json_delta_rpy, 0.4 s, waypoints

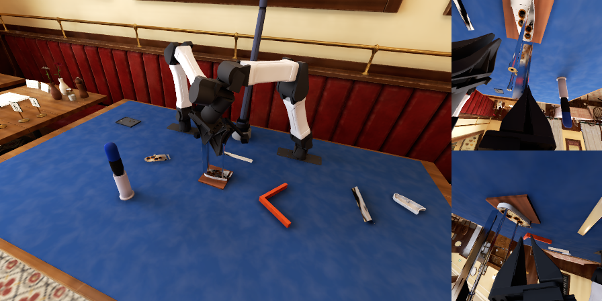R 282 -16 74, 47 57 -67, -88 26 -40, 15. L 368 -32 173, -6 -56 -82, 100 -10 0, 0. Camera 900 226 560, -77 -26 -58, -35 94 4

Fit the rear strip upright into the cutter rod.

{"left": {"position": {"x": -3.8, "y": 7.1, "z": -4.1}, "rotation": {"roll": 0.0, "pitch": 0.4, "yaw": 0.1}}}
